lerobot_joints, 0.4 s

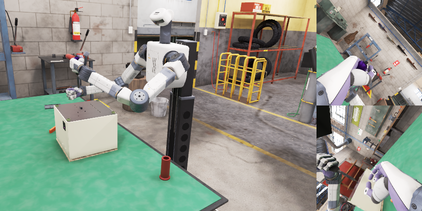R joints 24 30 -23 77 139 -52 -3, 588 -131 195, -19 96 20, 98 18 3, 0, tips 18 36 107, 18 58 108, 6 43 74, -10 40 66, -21 39 60. L joints 57 19 -50 86 129 -36 22, 551 -114 400, -52 -85 10, -86 51 -11, 0, tips 35 -64 103, 20 -37 69, 5 -36 68, -9 -32 64, -22 -30 62. Torso joints 680. Base. Camera 834 1456 655, -44 -84 -32, -89 45 5
{"right_j1.pos": 23.6, "right_j2.pos": 30.1, "right_j3.pos": -22.8, "right_j4.pos": 76.6, "right_j5.pos": 138.6, "right_j6.pos": -51.7, "right_j7.pos": -2.7, "right_grip.pos": 0, "right_thumb_x.pos": 17.7, "right_thumb_y.pos": 36.2, "right_thumb_z.pos": 106.8, "right_index_x.pos": 18.3, "right_index_y.pos": 58.0, "right_index_z.pos": 107.8, "right_middle_x.pos": 6.4, "right_middle_y.pos": 43.2, "right_middle_z.pos": 73.9, "right_ring_x.pos": -9.7, "right_ring_y.pos": 39.8, "right_ring_z.pos": 66.3, "right_little_x.pos": -21.0, "right_little_y.pos": 39.2, "right_little_z.pos": 59.7, "left_j1.pos": 56.8, "left_j2.pos": 18.8, "left_j3.pos": -50.4, "left_j4.pos": 85.6, "left_j5.pos": 129.2, "left_j6.pos": -36.3, "left_j7.pos": 22.3, "left_grip.pos": 0, "left_thumb_x.pos": 35.4, "left_thumb_y.pos": -63.7, "left_thumb_z.pos": 102.6, "left_index_x.pos": 19.8, "left_index_y.pos": -36.9, "left_index_z.pos": 68.8, "left_middle_x.pos": 5.4, "left_middle_y.pos": -35.8, "left_middle_z.pos": 68.4, "left_ring_x.pos": -9.2, "left_ring_y.pos": -31.8, "left_ring_z.pos": 64.1, "left_little_x.pos": -21.8, "left_little_y.pos": -30.2, "left_little_z.pos": 61.9, "t1.pos": 679.5, "forward.pos": 0.0, "left.pos": 0.0, "turn_left.pos": 0.0}

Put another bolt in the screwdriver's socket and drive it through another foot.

{"right_j1.pos": 23.6, "right_j2.pos": 30.2, "right_j3.pos": -22.8, "right_j4.pos": 76.7, "right_j5.pos": 138.6, "right_j6.pos": -51.7, "right_j7.pos": -2.6, "right_grip.pos": 0, "right_thumb_x.pos": 17.6, "right_thumb_y.pos": 36.2, "right_thumb_z.pos": 106.8, "right_index_x.pos": 18.3, "right_index_y.pos": 57.5, "right_index_z.pos": 108.4, "right_middle_x.pos": 6.3, "right_middle_y.pos": 43.1, "right_middle_z.pos": 74.0, "right_ring_x.pos": -9.7, "right_ring_y.pos": 39.8, "right_ring_z.pos": 66.2, "right_little_x.pos": -21.6, "right_little_y.pos": 39.0, "right_little_z.pos": 59.1, "left_j1.pos": 55.5, "left_j2.pos": 29.1, "left_j3.pos": -45.5, "left_j4.pos": 88.5, "left_j5.pos": 130.2, "left_j6.pos": -35.3, "left_j7.pos": 24.0, "left_grip.pos": 0, "left_thumb_x.pos": 33.9, "left_thumb_y.pos": -65.2, "left_thumb_z.pos": 102.0, "left_index_x.pos": 20.9, "left_index_y.pos": -44.9, "left_index_z.pos": 58.7, "left_middle_x.pos": 5.0, "left_middle_y.pos": -45.9, "left_middle_z.pos": 57.5, "left_ring_x.pos": -10.4, "left_ring_y.pos": -42.8, "left_ring_z.pos": 52.6, "left_little_x.pos": -22.4, "left_little_y.pos": -40.3, "left_little_z.pos": 46.9, "t1.pos": 679.0, "forward.pos": 0.0, "left.pos": 0.1, "turn_left.pos": 0.0}
